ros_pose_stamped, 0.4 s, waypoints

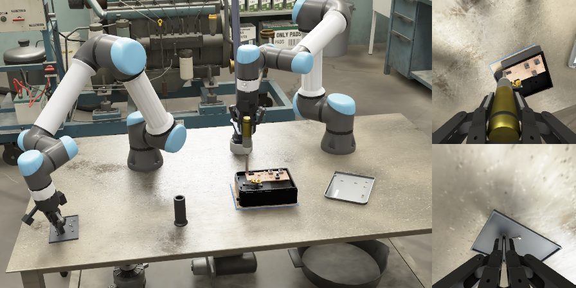R 539 -713 30, -12 16 -98, -80 -60 0, 2. L 341 -38 255, 0 -1 -100, 45 89 -1, 37. Camera 2127 -376 1045, -90 11 -43, 14 99 -3
right_pose: {position: {x: 0.5394, y: -0.7130, z: 0.0300}, orientation: {x: -0.890, y: 0.445, z: 0.091, w: 0.044}}
right_gripper: {position: 0.0020}
left_pose: {position: {x: 0.3413, y: -0.0377, z: 0.2550}, orientation: {x: 0.230, y: 0.973, z: -0.005, w: 0.004}}
left_gripper: {position: 0.0365}

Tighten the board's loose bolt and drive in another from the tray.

right_pose: {position: {x: 0.5393, y: -0.7129, z: 0.0291}, orientation: {x: -0.889, y: 0.445, z: 0.092, w: 0.044}}
right_gripper: {position: 0.0000}
left_pose: {position: {x: 0.3414, y: -0.0377, z: 0.2521}, orientation: {x: 0.230, y: 0.973, z: -0.005, w: 0.001}}
left_gripper: {position: 0.0273}
